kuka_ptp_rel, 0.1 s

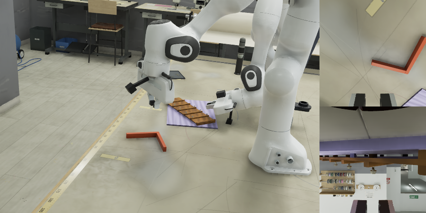R joints 79 30 -2 133 -94 66 -17, 319 68 68, 93 -4 -36, 4 100 1, 13. L joints 12 -8 -27 149 -6 38 32, 481 470 200, 0 0 -100, 68 -74 0, 17. Camera 202 1715 701, 19 -91 -37, -97 -23 7

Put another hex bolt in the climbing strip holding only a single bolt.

R: PTP_REL {A1 -0.78, A2 -3.18, A3 0.14, A4 1.47, A5 0.85, A6 -1.40, A7 0.82}
